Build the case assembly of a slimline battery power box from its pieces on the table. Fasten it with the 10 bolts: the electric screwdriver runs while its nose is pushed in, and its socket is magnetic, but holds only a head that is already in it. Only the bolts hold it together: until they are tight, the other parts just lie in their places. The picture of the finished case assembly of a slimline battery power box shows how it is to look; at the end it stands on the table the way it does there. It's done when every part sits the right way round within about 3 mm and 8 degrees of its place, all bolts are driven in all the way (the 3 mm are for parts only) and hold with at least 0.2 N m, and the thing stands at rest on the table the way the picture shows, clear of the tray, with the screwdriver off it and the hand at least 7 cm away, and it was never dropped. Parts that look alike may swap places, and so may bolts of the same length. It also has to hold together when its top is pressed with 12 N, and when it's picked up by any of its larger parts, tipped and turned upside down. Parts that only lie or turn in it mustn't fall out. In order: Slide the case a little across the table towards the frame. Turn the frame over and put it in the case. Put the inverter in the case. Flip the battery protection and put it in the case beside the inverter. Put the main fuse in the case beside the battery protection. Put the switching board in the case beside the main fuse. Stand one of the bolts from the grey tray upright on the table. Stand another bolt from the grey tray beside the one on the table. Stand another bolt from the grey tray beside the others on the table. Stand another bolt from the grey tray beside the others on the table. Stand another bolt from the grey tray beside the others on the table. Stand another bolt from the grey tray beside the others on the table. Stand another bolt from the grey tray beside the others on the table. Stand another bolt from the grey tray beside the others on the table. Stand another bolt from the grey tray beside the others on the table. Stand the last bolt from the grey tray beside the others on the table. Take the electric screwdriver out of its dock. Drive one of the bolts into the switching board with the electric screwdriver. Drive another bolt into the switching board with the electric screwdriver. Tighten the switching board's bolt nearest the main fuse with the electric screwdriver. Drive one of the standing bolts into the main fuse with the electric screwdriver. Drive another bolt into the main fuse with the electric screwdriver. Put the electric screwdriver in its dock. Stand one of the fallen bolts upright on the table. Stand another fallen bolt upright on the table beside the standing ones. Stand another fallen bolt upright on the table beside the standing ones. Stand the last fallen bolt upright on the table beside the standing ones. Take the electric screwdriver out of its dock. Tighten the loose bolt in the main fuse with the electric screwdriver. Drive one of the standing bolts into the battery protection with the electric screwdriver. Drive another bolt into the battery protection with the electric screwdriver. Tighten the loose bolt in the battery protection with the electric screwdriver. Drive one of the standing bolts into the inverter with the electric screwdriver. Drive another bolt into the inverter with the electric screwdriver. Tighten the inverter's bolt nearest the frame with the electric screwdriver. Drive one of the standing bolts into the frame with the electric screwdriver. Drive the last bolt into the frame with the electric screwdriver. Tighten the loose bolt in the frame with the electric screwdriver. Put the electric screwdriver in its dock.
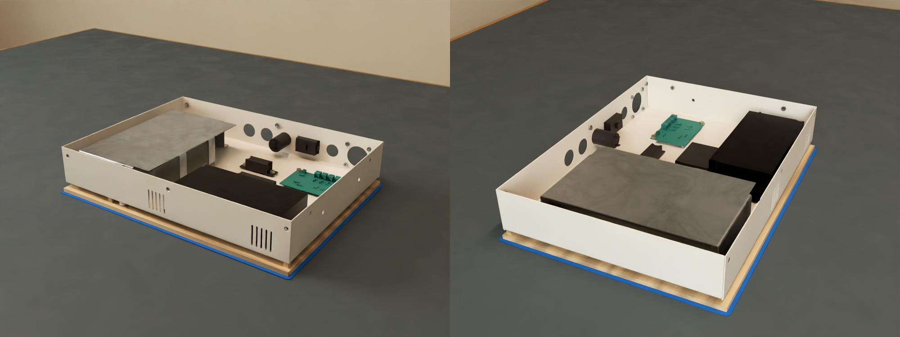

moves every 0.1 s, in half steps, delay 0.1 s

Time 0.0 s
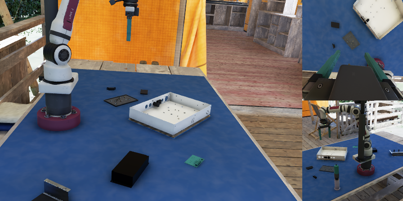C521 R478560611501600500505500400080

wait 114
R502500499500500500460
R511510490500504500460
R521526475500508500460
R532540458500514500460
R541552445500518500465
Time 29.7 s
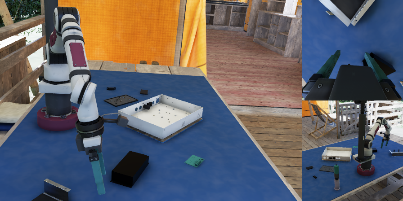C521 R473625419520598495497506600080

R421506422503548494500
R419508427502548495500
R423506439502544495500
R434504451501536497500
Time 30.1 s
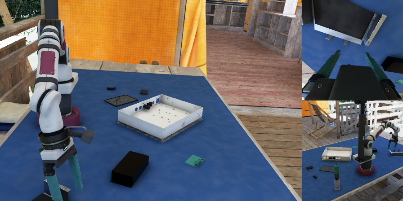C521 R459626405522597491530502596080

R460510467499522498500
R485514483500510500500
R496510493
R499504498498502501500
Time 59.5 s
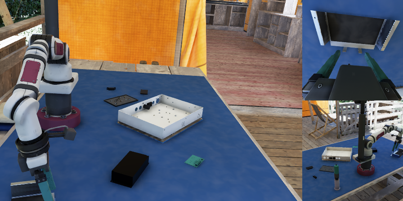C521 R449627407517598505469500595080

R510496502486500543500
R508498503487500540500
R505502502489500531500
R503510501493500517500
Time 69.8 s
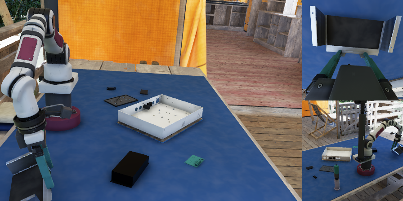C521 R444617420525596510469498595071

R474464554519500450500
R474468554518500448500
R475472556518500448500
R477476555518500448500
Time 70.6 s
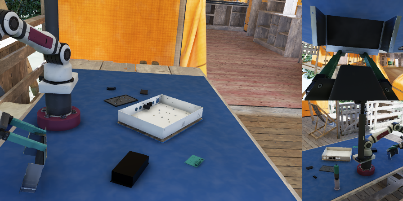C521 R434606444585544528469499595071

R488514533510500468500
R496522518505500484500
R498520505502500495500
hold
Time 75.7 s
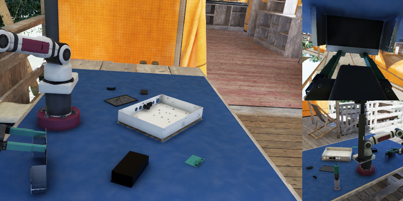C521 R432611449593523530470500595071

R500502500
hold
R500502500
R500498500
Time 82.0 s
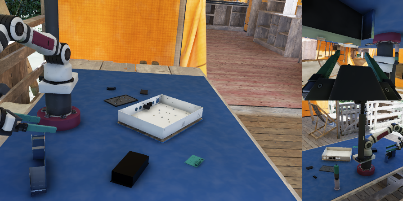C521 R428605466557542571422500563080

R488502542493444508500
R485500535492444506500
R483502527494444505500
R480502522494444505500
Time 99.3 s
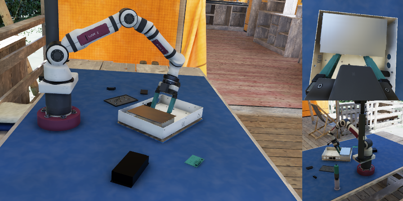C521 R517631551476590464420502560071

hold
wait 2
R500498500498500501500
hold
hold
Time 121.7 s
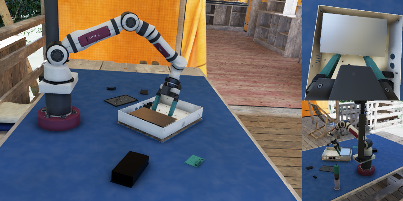C521 R519634551474590464420501560071

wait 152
R503500496499500498500
R504500498498502496500
hold
hold
hold
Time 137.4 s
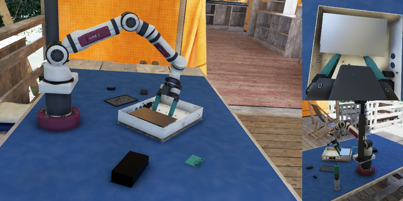C521 R519634551474590465421501561071

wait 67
R503500501497502499500
hold
hold
hold
hold
hold
hold
hold
hold
hold
hold
hold
hold
hold
hold
hold
hold
hold
hold
hold
hold
hold
hold
hold
hold
hold
hold
hold
hold
hold
hold
hold
hold
hold
hold
hold
hold
hold
hold
hold
hold
hold
hold
hold
hold
hold
hold
hold
hold
hold
hold
hold
hold
hold
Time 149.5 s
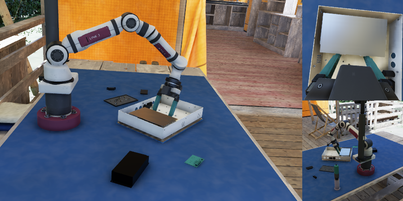C521 R519634551474590464421501561071

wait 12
R500502500501500497514
R500502500501500497507
hold
hold
R503498501
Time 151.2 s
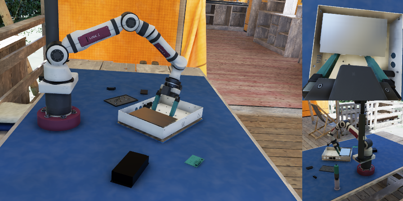C521 R519634551474590465421501561078

R505490504
R506482508
R511476512
R512472514
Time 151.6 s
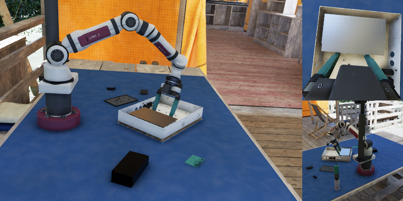C521 R520632552475590465421502561078

R513466516
R511462508
R511462487503500501500
R511464460508498503500
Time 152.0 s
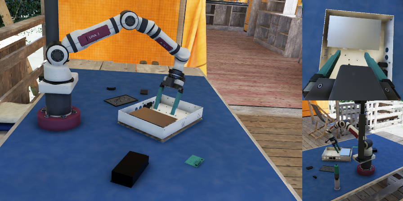C521 R523624555475590465421502561078

R510472429514496502500
R506478407516494501500
R499484394516494501500
R494490393515492499500
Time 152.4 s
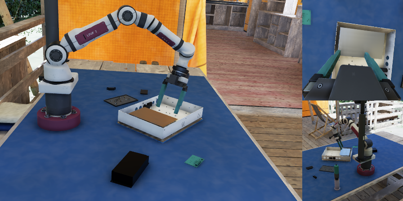C521 R525618541475593473419495559078

R490494395516492496500
R487496396514492497500
R483498394513492495500
R478498394512492494500
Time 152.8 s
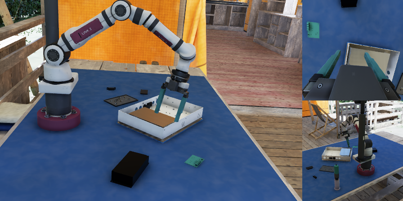C521 R522616518478596484416489553078

R471500398510492493500
R466504400509492491500
R461508403509490491500
R454508404506490490500
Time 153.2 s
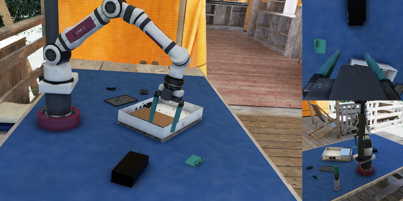C521 R516616495484598493412489547078

R451510406504492491500
R446516409503492489500
R440520412503490489500
R440522421502490490500
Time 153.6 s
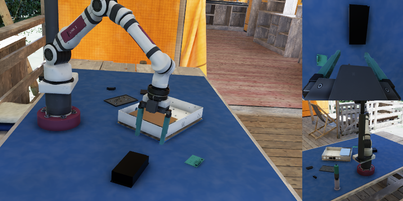C521 R505619475493600498409494540078

R448528435500492491500
R461532451498494492500
R477532474
R489526492
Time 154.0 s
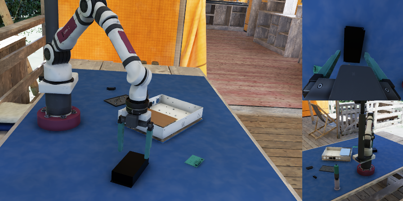C521 R494625460500600499406500534078

R497514499
hold
hold
hold
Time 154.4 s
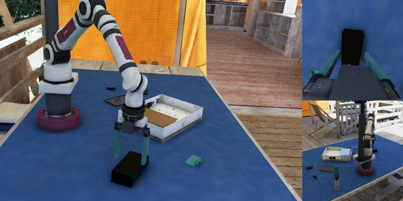C521 R493628459500600499406501534078

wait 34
R502510499
R506524499
R506528499502502499500
R502522499
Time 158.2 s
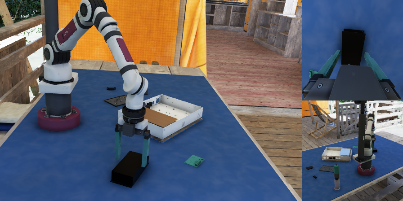C521 R493631459500600499406501534078

R500512500
R500504500
hold
R500500500500500500460
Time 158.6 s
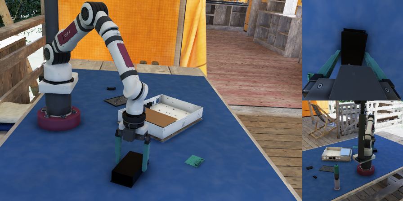C521 R494634459501600499406501535078

R500500500500500500460
R500500500500500500460
R500500500500500500460
R500500500500500500490
R500500500500500500490
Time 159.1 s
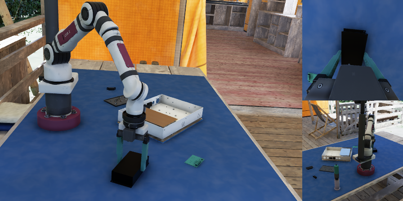C521 R494634459501600500406501535069

R500500500500500500490
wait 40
R500498500
R500494500
R500488500
R500480500
R502470499
R508450503
R520436512
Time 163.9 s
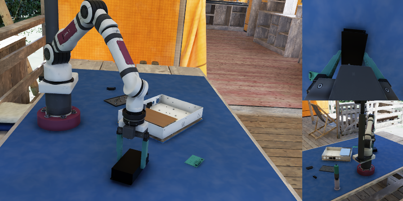C521 R494631459501600500406501535069

R537430528500504500500
R551432541500506500500
R561436552500506500500
R565446561500506500500
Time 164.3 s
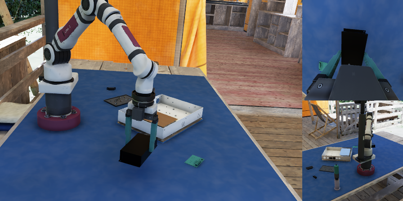C521 R501617465500600499407500537069

R569456568501506497500
R569464572501508497500
R565472581502508499500
R561478586502506499500
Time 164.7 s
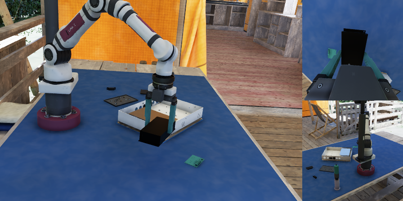C521 R517607481500600499410500543069

R555482588501506497500
R552484590502508499500
R547490590502508499500
R545496591502506499500
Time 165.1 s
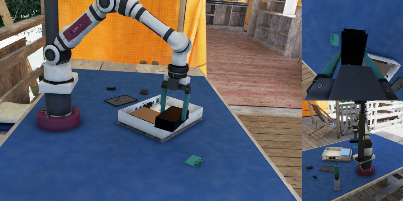C521 R528604498500600499412501547069

R543500595500506500500
R537502598500508500500
R532502601502508499500
R526502602502506499500
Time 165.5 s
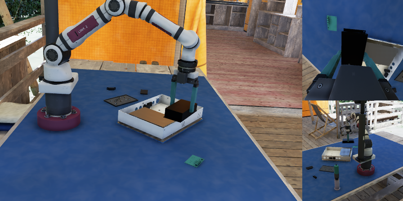C521 R537605519500600498415501552069

R522506603502506499500
R519514601502506499500
R512522597502506499500
R506532594502506499500
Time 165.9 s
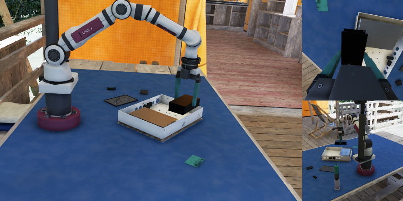C521 R543608543500600498418501557069

R504542590502506499500
R502552578502506499500
R500556556
R499554532500502500500
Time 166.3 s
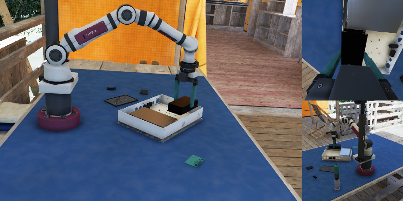C521 R543618560500600499420501560069

R500540513
R500522504
R500506500
hold
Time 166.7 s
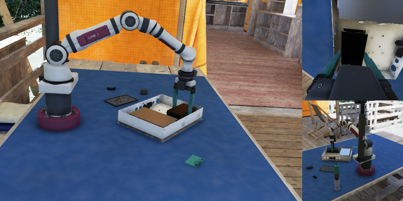C521 R543628564500600499421501561069

hold
R500496500
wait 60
R504498498
R511504494
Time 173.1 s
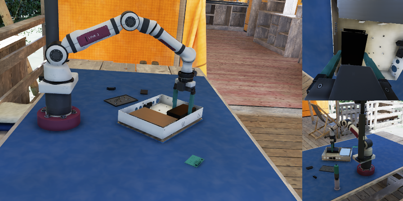C521 R544628564500600499421501561069

R510508493
R507508496
R504504500
hold
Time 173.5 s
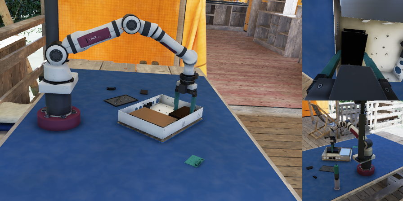C521 R545630563500600499421501561069

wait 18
R499500498
hold
R497500499
hold
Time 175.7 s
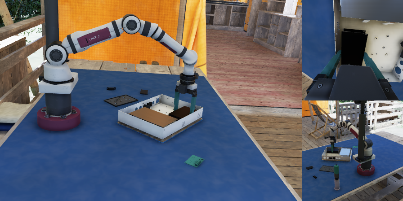C521 R545630563500600499421501561069

hold
hold
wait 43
R502504499500498500514
R502504499500498500504
